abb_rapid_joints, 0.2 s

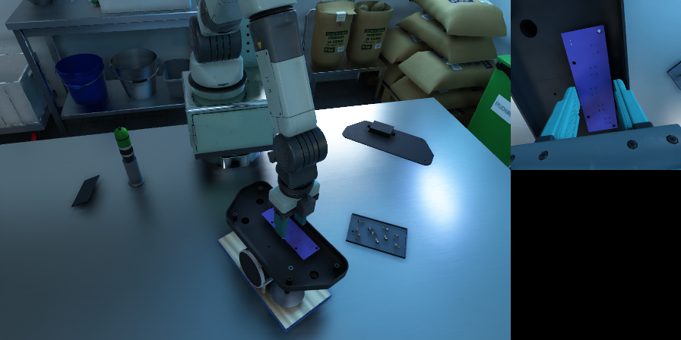R joints -6 41 7 110 -6 30 -7, 441 66 903, -2 2 -100, -41 91 3, 45. Camera 883 -114 1517, -70 16 -69, 20 98 2
MoveAbsJ [-6.1,41.0,7.1,110.5,-6.5,29.8,-6.9], vmax, fine, tool0;
g_MoveTo 45.3;

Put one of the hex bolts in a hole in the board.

MoveAbsJ [-11.3,40.7,7.8,106.1,-10.0,39.4,-8.7], vmax, fine, tool0;
g_MoveTo 29.4;
